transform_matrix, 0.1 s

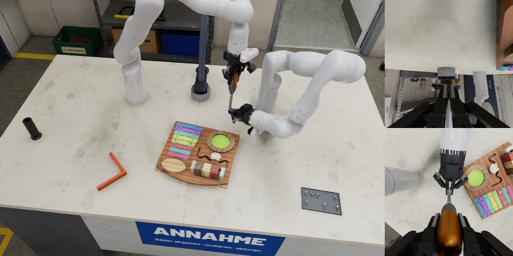R 171 151 268, 0 1 -100, 76 -65 -1, 34. L 187 167 87, -64 -64 -43, 71 -71 0, 4. Camera 1191 87 1103, -65 -7 -75, -11 99 0
right matrix: 0.648 0.762 0.003 0.171 0.762 -0.648 0.012 0.151 0.011 -0.005 -1.000 0.268; gripper: 0.034
left matrix: 0.305 0.706 -0.639 0.187 0.303 -0.708 -0.638 0.167 -0.903 0.001 -0.430 0.087; gripper: 0.004

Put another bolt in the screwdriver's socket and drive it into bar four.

right matrix: 0.649 0.761 0.000 0.171 0.761 -0.649 0.012 0.150 0.009 -0.008 -1.000 0.266; gripper: 0.000
left matrix: 0.301 0.707 -0.640 0.187 0.300 -0.707 -0.641 0.167 -0.905 0.001 -0.425 0.088; gripper: 0.000
